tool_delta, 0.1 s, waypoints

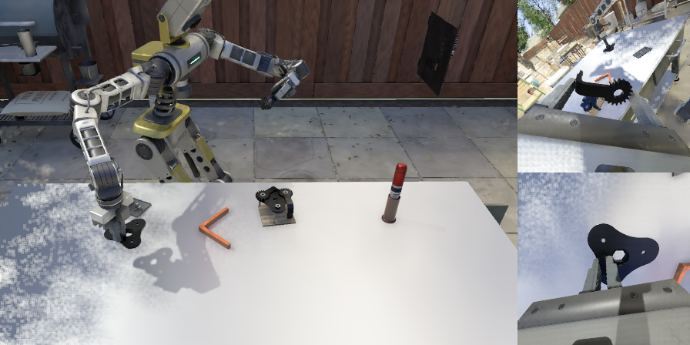R -390 810 835, -1 100 0, 47 0 88, 11. L 47 641 1357, -56 27 -78, -48 66 58, 98. Base. Camera 1685, 0 58 82, 100 -1 0

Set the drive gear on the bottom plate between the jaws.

R500500497500500500489 L498501499501499499490 B500500500
